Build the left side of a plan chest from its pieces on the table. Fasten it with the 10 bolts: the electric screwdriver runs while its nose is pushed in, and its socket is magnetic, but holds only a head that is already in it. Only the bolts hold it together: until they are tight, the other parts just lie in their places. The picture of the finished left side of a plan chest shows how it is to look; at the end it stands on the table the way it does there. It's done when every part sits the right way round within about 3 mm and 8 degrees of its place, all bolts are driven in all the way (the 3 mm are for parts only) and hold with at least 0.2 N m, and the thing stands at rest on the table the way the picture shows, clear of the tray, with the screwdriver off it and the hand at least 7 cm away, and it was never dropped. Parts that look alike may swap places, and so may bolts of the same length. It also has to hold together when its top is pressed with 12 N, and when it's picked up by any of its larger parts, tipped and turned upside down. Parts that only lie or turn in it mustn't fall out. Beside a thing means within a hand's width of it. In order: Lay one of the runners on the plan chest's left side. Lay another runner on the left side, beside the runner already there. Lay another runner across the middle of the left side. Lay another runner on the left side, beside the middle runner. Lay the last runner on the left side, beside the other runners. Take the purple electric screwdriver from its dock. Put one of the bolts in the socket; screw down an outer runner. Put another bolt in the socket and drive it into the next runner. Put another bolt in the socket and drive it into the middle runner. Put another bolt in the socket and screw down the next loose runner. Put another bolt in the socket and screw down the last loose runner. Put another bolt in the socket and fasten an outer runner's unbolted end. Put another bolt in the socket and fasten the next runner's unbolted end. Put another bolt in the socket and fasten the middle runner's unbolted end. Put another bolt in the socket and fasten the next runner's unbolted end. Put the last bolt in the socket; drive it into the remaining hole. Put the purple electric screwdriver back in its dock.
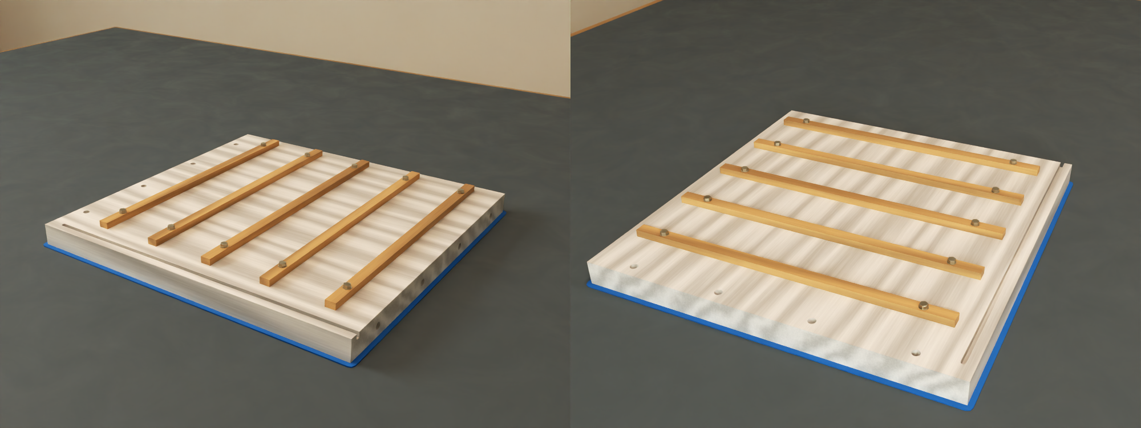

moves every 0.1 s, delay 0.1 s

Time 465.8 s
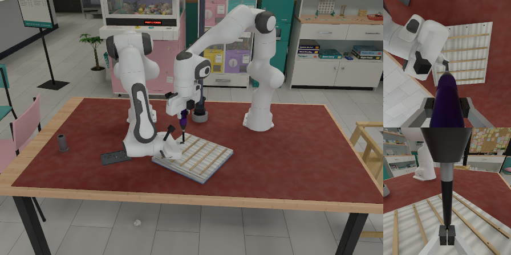C531 R486715575592516536536501407001e423604616 L486676574497600502564500577035e572583647

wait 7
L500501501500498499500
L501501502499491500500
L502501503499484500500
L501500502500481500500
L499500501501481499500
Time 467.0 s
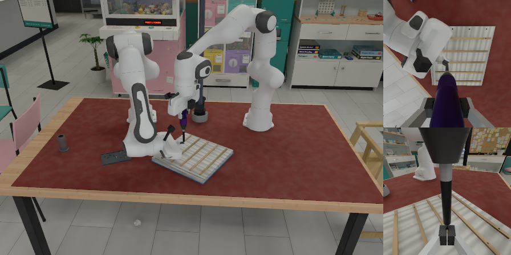C531 R486715575592516536536500407001e423604616 L486676575497600500553501585035e573582648

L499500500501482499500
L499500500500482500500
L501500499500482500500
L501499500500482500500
